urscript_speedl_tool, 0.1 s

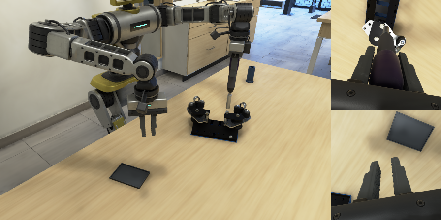R -52 458 639, 0 100 0, -99 0 -16, 18. L 255 367 899, 0 100 0, 32 0 95, 35. Base. Camera 638, 0 51 86, 100 0 0

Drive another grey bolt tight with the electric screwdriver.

speedl(in_tool([0.000, 0.000, 0.000, 0.00, 0.00, 0.00]), a=5) # right
rq_move(212) # right
speedl(in_tool([0.000, -0.028, 0.008, 0.00, 0.00, 0.00]), a=5) # left
rq_move(198) # left
set_base([0.000, 0.000, 0.00])
